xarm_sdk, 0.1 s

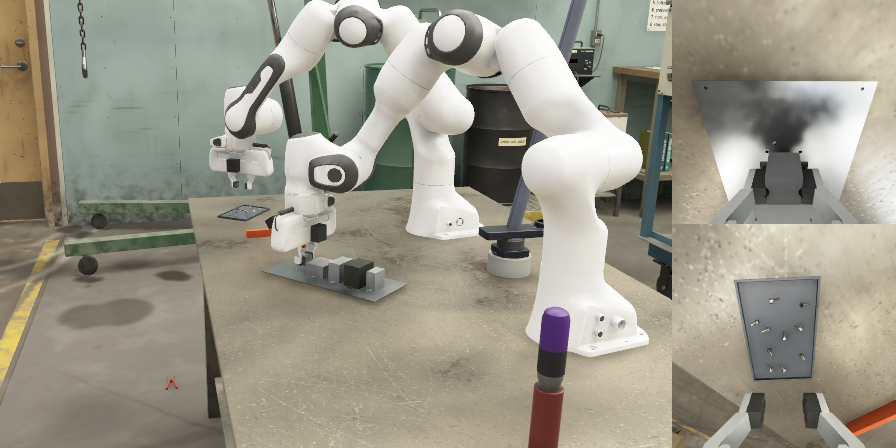R 560 -617 855, -1 0 -100, -77 63 1, 30. L 477 -84 801, 0 1 -100, -75 -66 0, 24. Camera 793 1524 1346, -23 -93 -27, -97 23 1
right.set_servo_cartesian([560.3, -616.7, 855.1, 179.6, -0.1, -129.2])
right.set_gripper_position(324)
left.set_servo_cartesian([476.7, -83.7, 801.1, -179.8, 0.4, -48.8])
left.set_gripper_position(256)

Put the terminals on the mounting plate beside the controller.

right.set_servo_cartesian([560.4, -616.6, 855.1, 179.6, -0.1, -129.3])
left.set_servo_cartesian([476.7, -83.7, 794.1, -179.8, 0.5, -48.8])
left.set_gripper_position(0)
